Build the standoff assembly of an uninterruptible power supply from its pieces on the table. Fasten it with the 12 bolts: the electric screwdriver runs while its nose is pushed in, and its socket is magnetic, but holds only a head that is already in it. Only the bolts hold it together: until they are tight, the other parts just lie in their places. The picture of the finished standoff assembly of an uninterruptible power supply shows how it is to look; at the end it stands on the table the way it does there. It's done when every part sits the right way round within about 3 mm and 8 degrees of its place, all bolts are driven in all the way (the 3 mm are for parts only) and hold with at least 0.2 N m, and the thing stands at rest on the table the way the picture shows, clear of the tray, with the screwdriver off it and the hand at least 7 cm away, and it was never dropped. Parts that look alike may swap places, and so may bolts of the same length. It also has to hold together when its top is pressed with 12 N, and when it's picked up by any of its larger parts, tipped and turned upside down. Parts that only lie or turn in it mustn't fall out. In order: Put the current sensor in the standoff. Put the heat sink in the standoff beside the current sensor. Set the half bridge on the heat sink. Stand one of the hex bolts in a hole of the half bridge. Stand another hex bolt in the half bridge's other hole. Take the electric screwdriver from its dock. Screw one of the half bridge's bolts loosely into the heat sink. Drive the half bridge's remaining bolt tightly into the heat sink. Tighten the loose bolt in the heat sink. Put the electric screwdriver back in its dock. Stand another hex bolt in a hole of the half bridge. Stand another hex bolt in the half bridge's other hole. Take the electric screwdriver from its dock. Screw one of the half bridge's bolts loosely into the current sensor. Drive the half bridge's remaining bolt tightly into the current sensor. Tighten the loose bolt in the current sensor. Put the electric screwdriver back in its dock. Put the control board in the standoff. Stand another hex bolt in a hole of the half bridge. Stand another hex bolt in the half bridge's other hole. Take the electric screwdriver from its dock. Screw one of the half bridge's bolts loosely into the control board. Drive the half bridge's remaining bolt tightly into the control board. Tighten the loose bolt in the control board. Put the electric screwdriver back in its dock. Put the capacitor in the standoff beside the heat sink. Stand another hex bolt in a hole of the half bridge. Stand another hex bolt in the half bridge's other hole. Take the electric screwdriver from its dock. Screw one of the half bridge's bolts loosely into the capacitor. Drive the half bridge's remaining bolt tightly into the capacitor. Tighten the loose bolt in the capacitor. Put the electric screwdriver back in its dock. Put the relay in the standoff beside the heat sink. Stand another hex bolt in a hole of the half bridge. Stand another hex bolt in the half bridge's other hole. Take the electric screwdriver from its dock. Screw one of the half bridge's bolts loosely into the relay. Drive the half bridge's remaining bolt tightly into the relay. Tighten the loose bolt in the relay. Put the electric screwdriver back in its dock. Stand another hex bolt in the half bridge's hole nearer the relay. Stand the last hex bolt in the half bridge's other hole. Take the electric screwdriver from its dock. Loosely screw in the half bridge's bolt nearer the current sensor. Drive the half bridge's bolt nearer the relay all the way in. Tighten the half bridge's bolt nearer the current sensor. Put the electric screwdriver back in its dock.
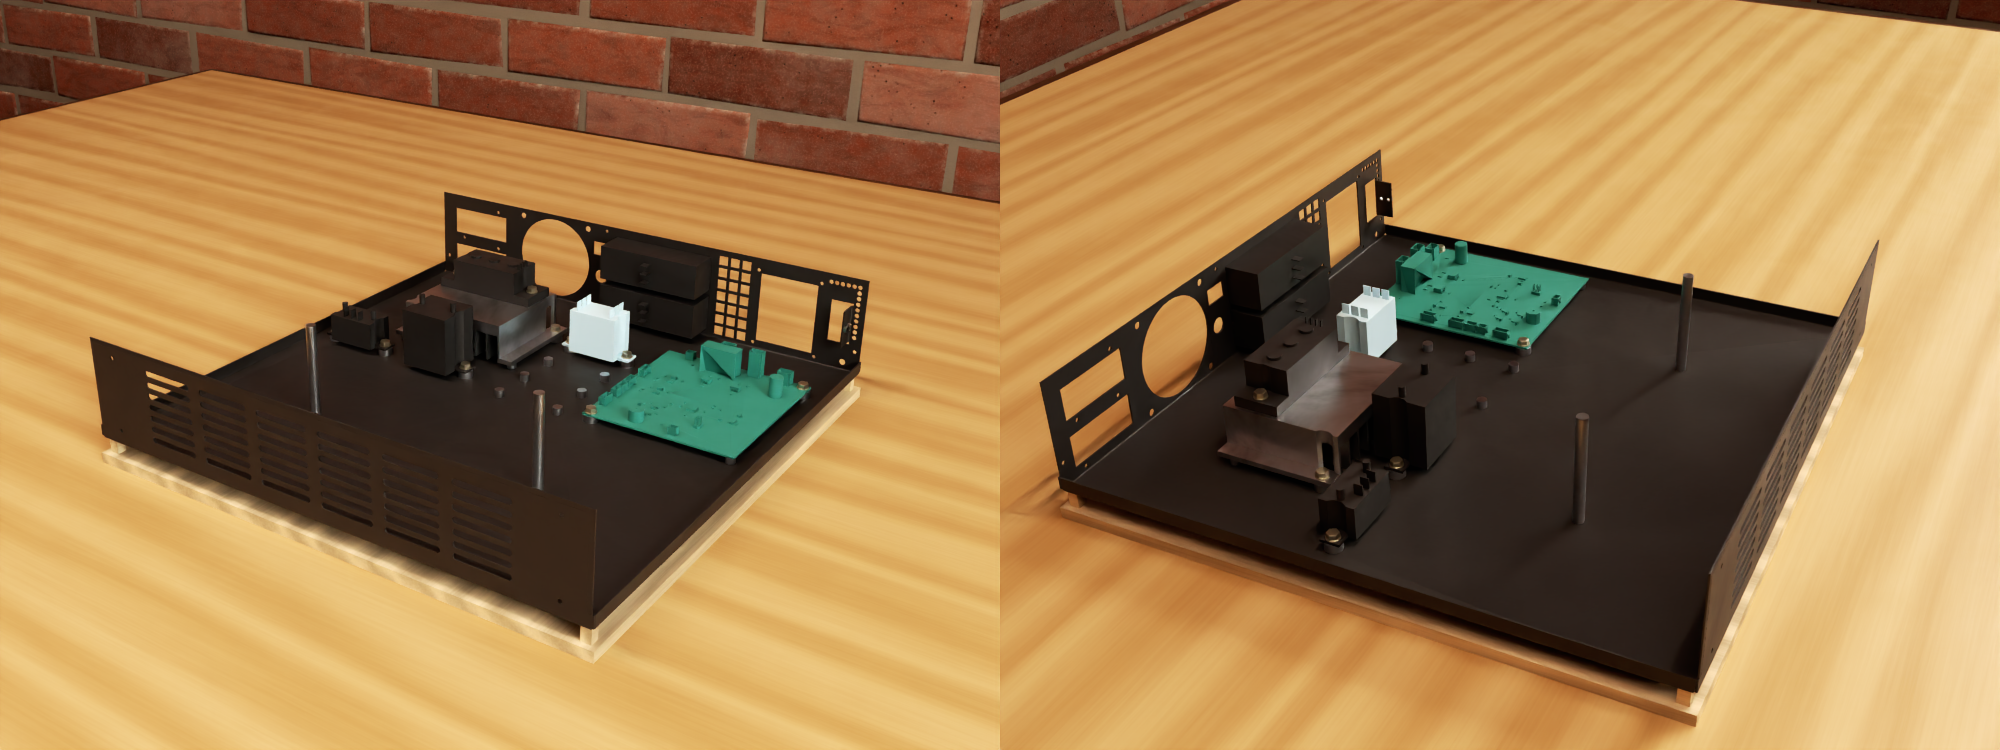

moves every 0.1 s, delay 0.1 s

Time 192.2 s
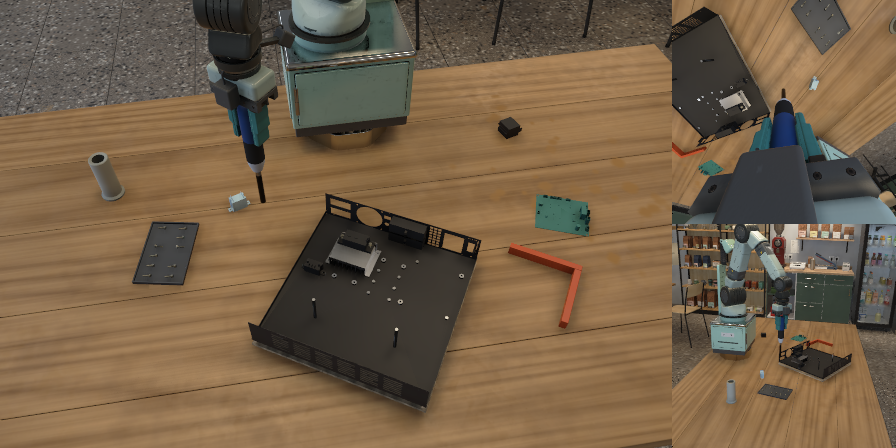C550 R466657433500600501417500556032e479540489

R548503483500492499500
R548504483500492499500
R544505484500492500500
R538505487500493500500
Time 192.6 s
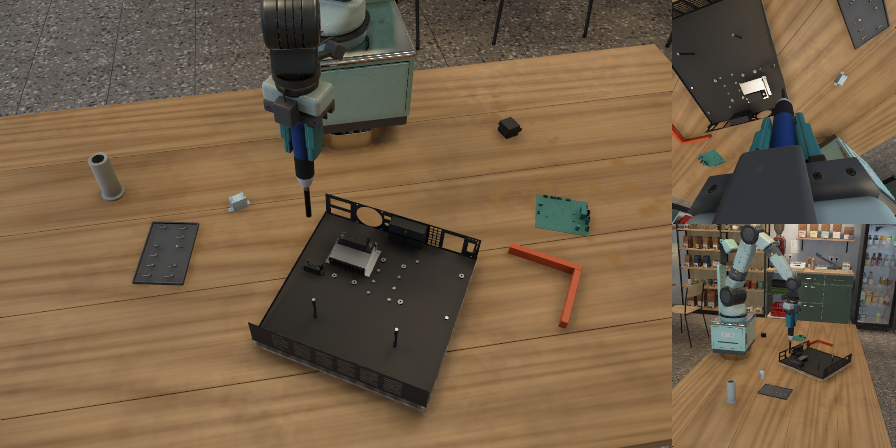C550 R487659426500600501411499546032e484542483

R527507491500495500500
R514510496
R505508498500499499500
hold
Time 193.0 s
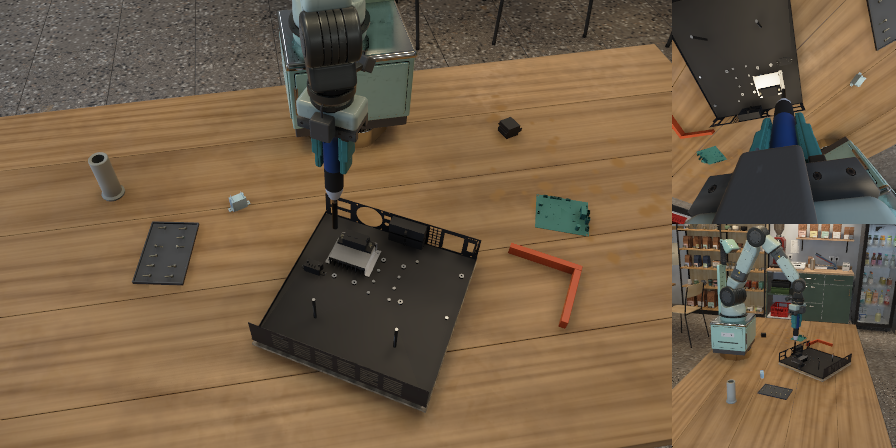C550 R497663423500600502408499540032e488544477

hold
hold
R500499500
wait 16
R501500499
R502501499
R503502499
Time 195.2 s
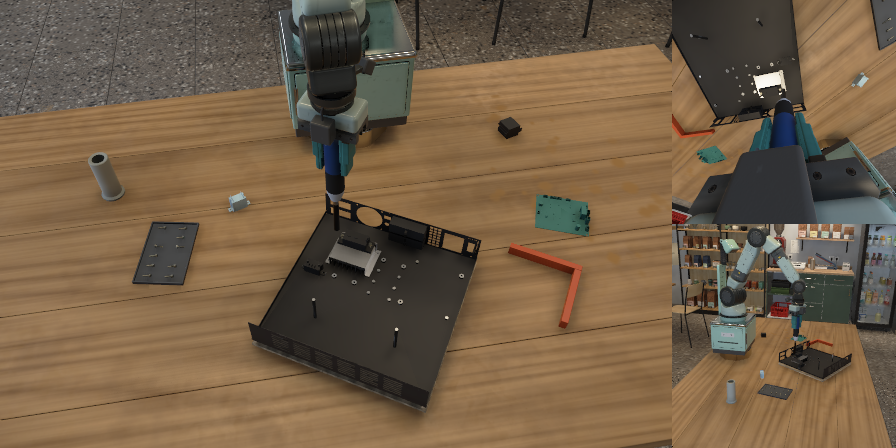C550 R497664422501600502408500540032e487545476

R503503499
R503502499
R503502500
R502502500
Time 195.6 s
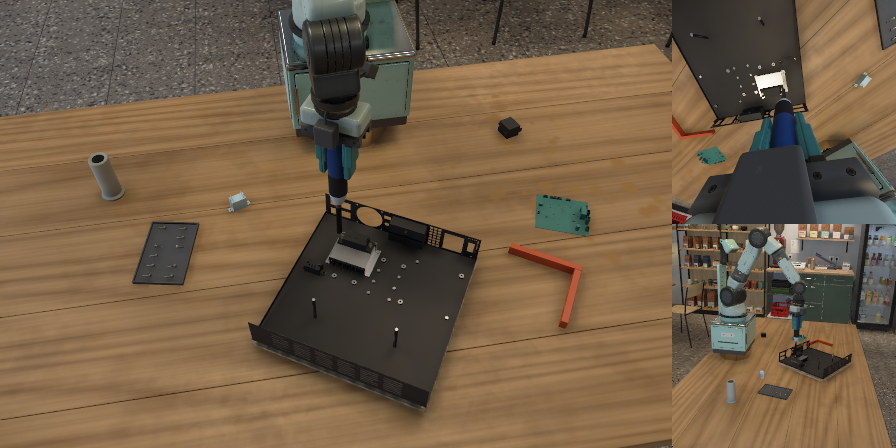C550 R499665422500600502408500540032e488545474

R501502500
R501501499
R501501499
hold
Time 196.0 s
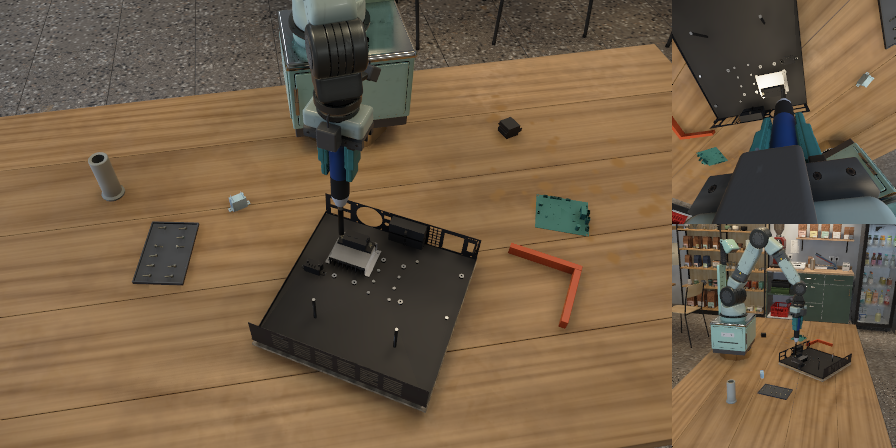C550 R499667422500600502408500540032e488546473

R501500500
R501500500
R500501500
hold
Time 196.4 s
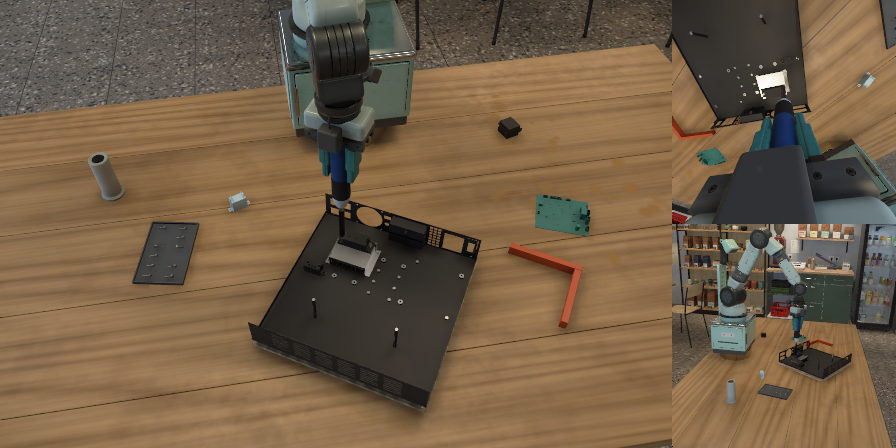C550 R500667422500600502408500540032e488546473

R500501500
hold
R500499500
hold
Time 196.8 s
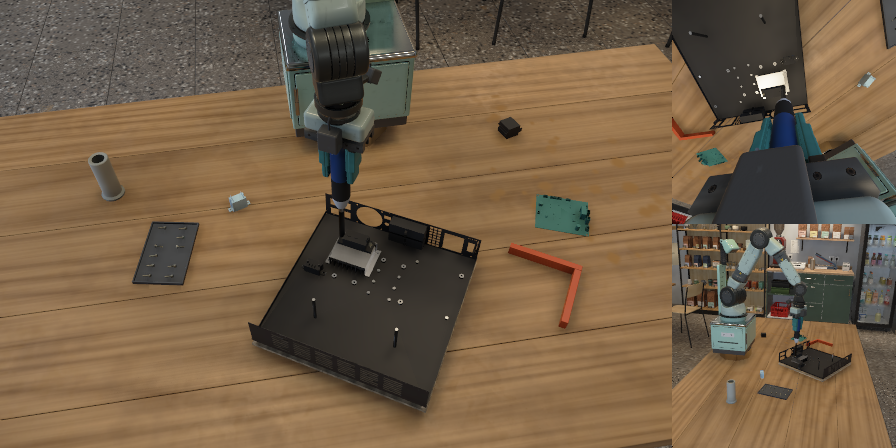C550 R500667422501600502408500540032e488547472

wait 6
R500500500
R500501500500496500500
R500501500500487500500
R500501500499478500500
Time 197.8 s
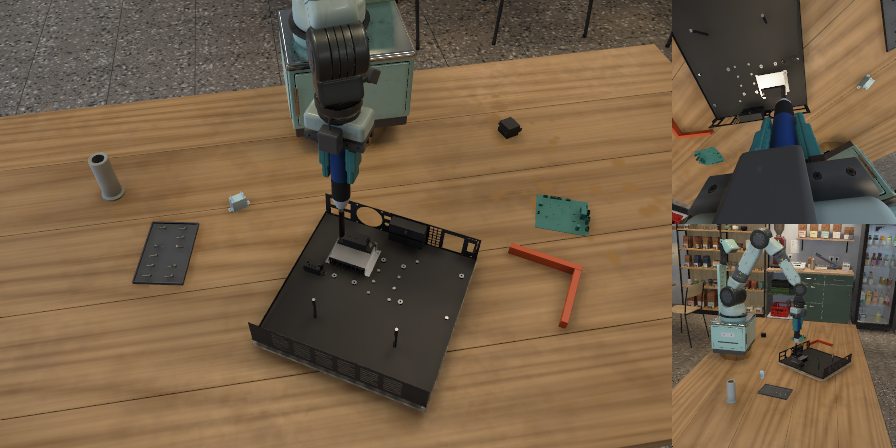C550 R500667422500600502406500535032e488547472

R500501500499472500500
R500501500500467500500
R499502500500463500500
R499502500500460500500
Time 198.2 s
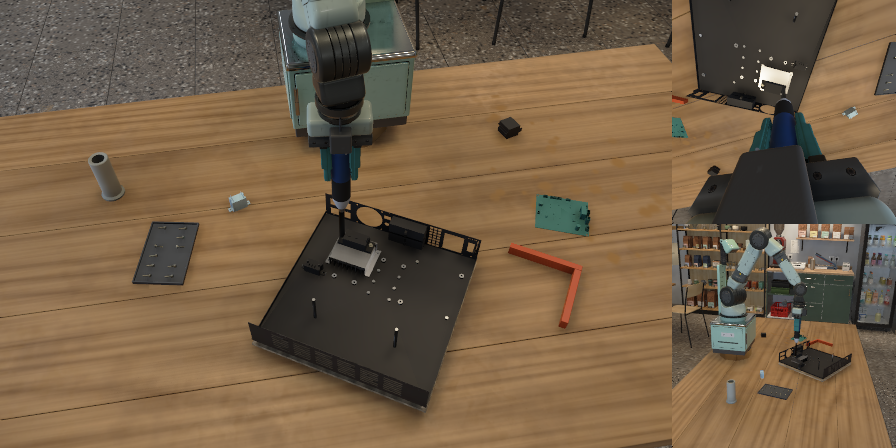C550 R500668422500600501401500490032e485547472

R500501500500458500500
R500501500500456500500
R500501500500454500500
R500501501500453500500e483505498
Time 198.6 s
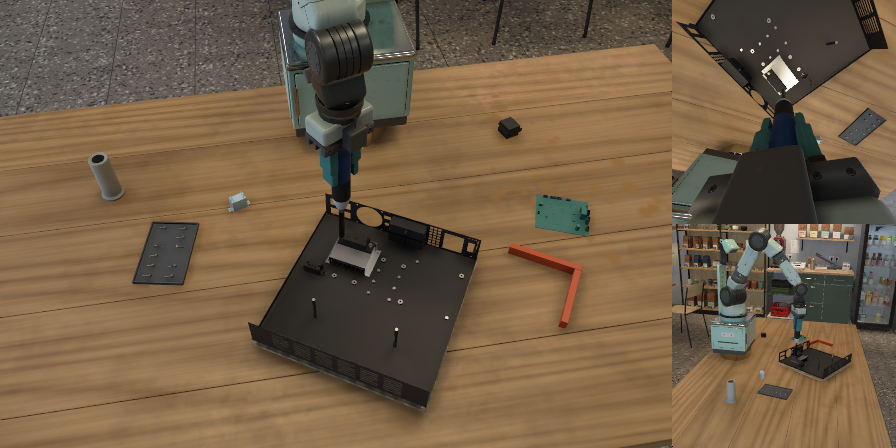C550 R500668421499600501428500431032e480548472

R500501501500451500500
R499501500500457500500
R499501500500476500500
hold
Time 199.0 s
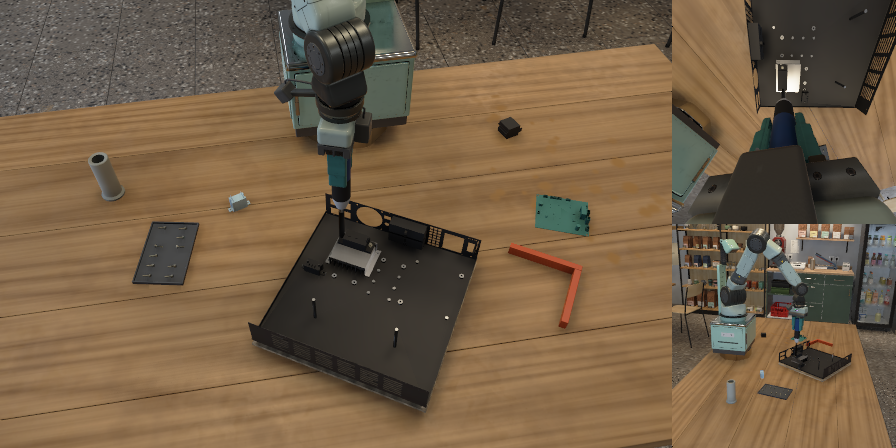C550 R499667421499600501484500401032e474550471

hold
hold
hold
R499501501500497500500
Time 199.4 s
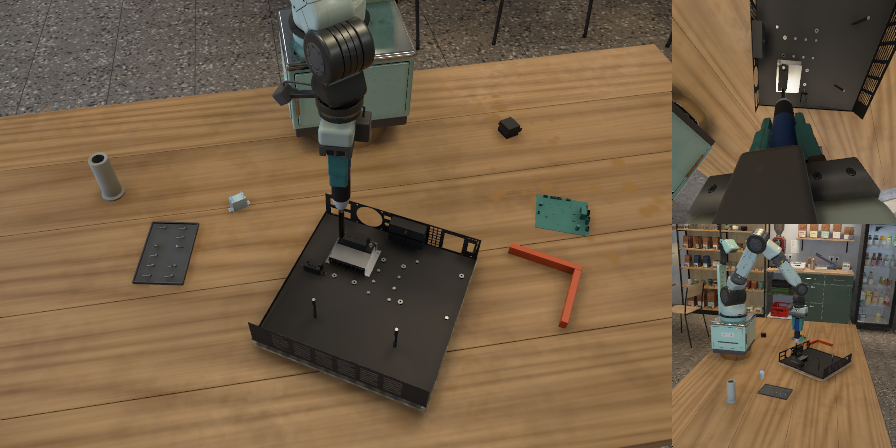C550 R499667421499600500486500401032e473550471

R498501501500490500500
R498501502500484501500
R500501502500483501500
R502502502501483500500
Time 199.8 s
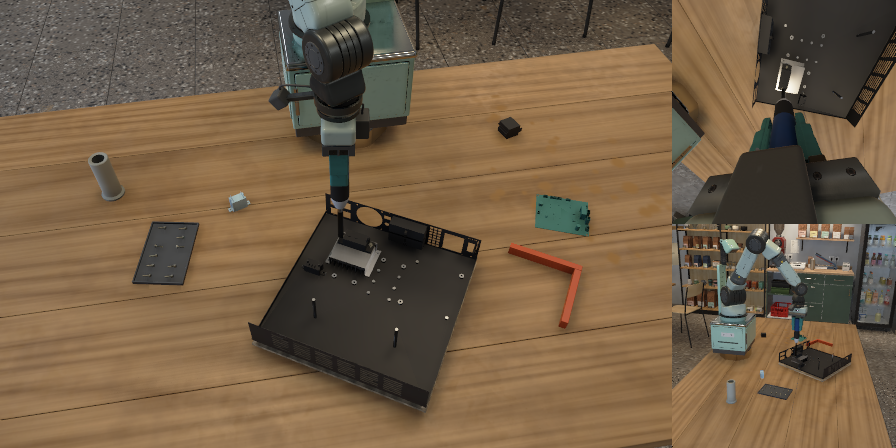C550 R499667422499600500503500400032e472550471

R502502501501482500500
R502501499501482500500
R502501498500483500500
R501501498500483500500
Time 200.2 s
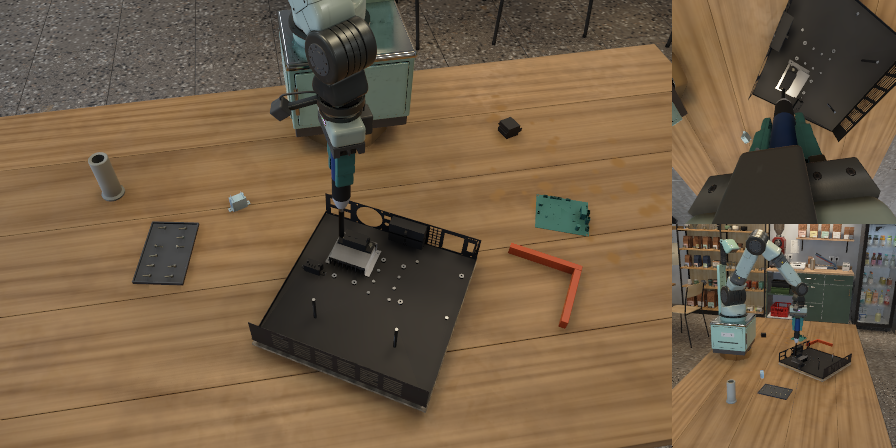C550 R500668422498600500526501404032e470551471

R499501498500483499500
R498501498500483499500
R497501499499482500500
R497501501499482500500e490504500
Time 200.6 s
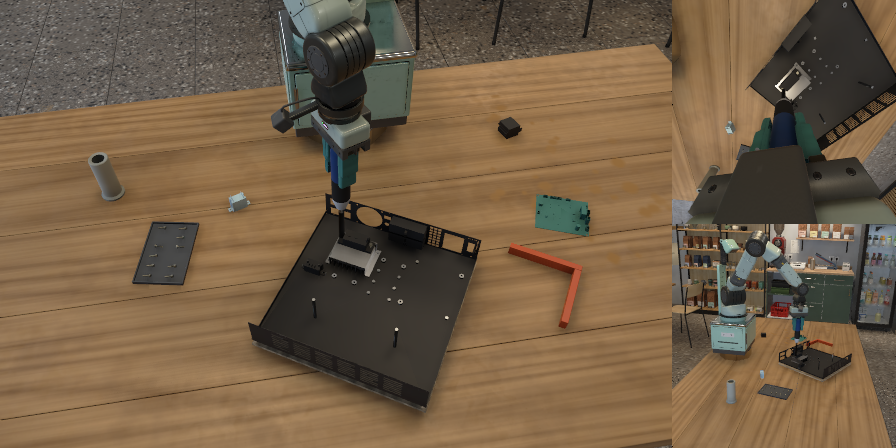C550 R499668421499600501554501416032e466553470

R498501502500483500500
R500501502500483501500
R501501501500483501500
R501502501501486500500
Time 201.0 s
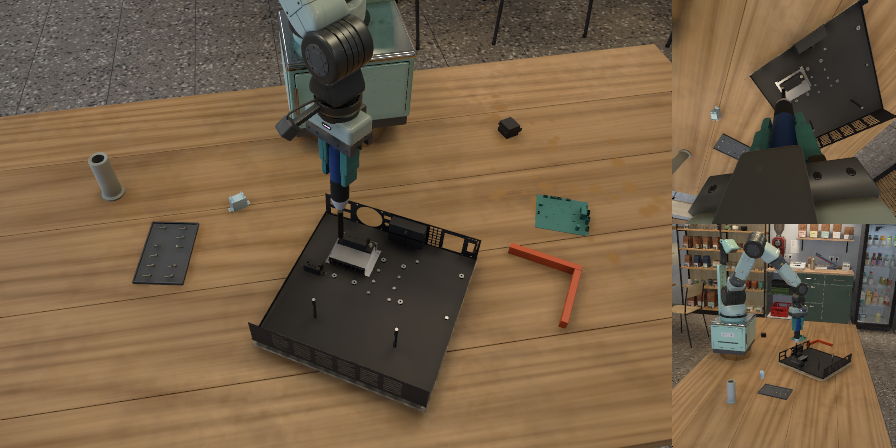C550 R499667421499600499574500433032e463554470

R501502500501492500500
R501501500
hold
hold
hold
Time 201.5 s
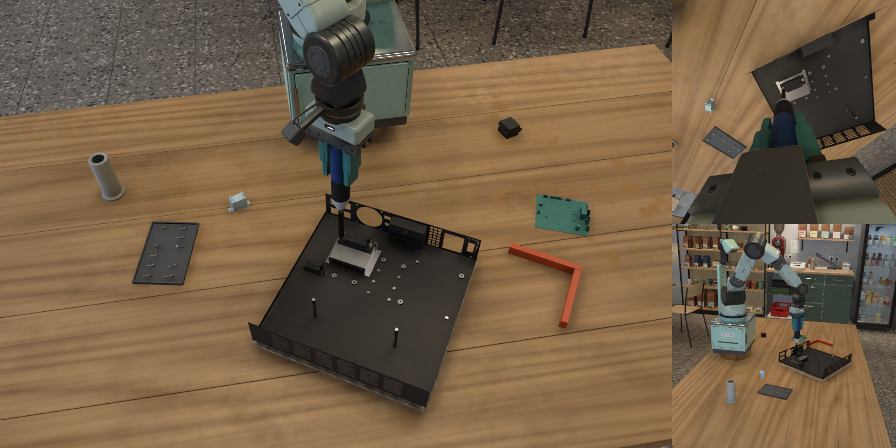C550 R499668421499600500581501441032e461555469

R500500501
R500498501
R500496500
R500493499
R499492500
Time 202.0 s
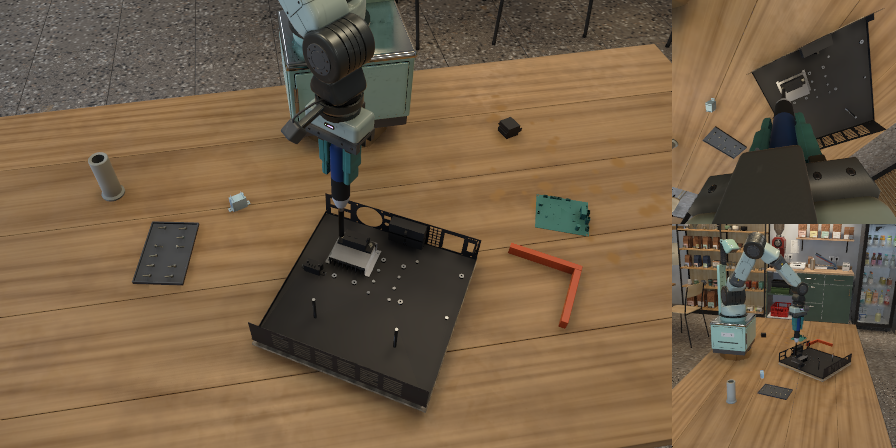C550 R499667421499600500581501441032e461555470

R498493501
R498495501500508500500
R498497501500522500500
R499498500500532500500
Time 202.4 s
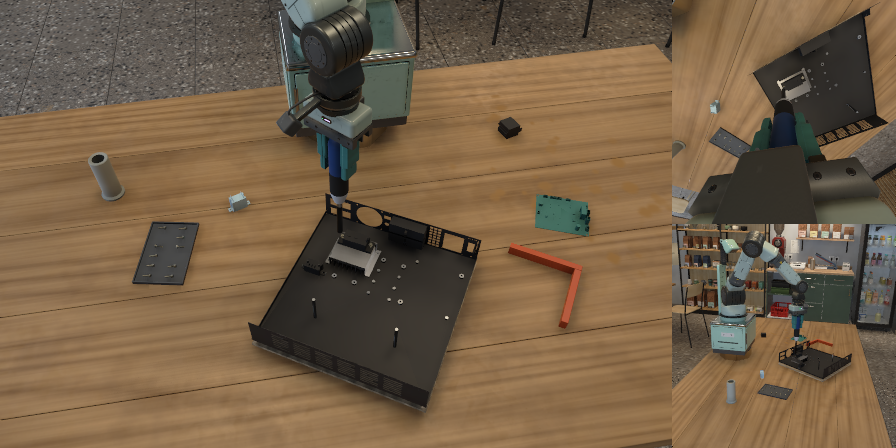C550 R499664422499600500574500433032e462553472

R500499500500534500500
R500498500500534500500
R499498500500534501500
R499499499500534501500
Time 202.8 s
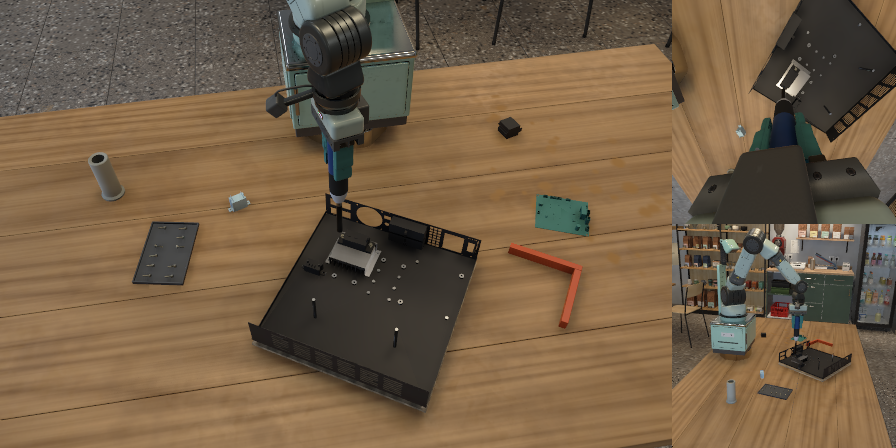C550 R498664422499600500531501405032e468550473

R500499500500534500500
R500498500500534500500e508497502
R499498500500534500500
R499499500500534500500
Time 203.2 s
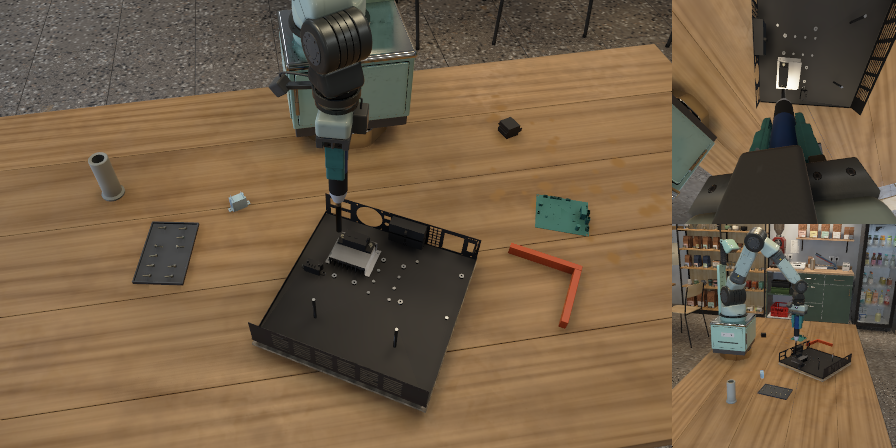C550 R498664422499600501479500402032e473548474

R500499500500534500500
R500499500500535500500
R499499500500535500500
R499498500500535500500
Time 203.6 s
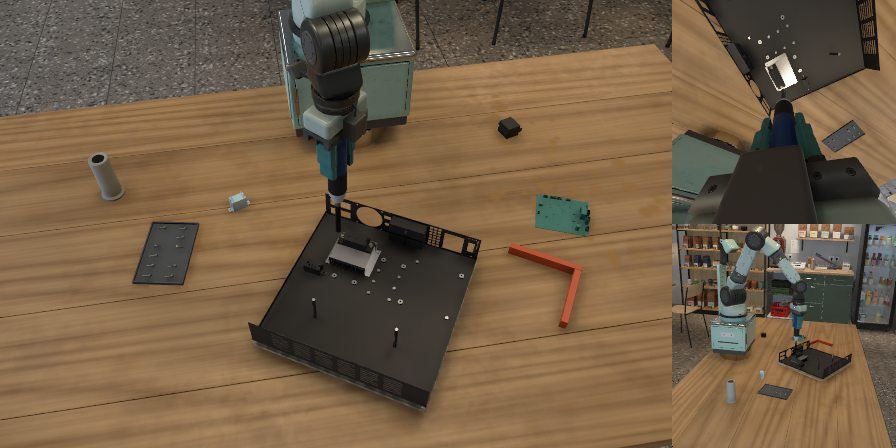C550 R498664422499600501438500422032e477547474

R500498500500534500500
R500499500500534500500
R499499500500535500500
R499498500500534500500
